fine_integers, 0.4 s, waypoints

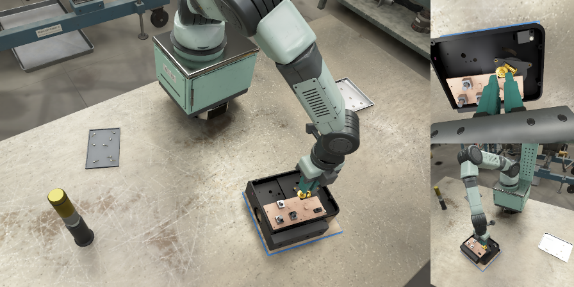R 491 -8 114, 0 0 -100, 25 97 0, 13. Camera 662 -489 829, -46 40 -80, 57 82 8
49062,-789,11407,-3924,-31154,25,1260

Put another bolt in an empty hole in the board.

49168,-888,8551,-4155,-30970,-229,1260
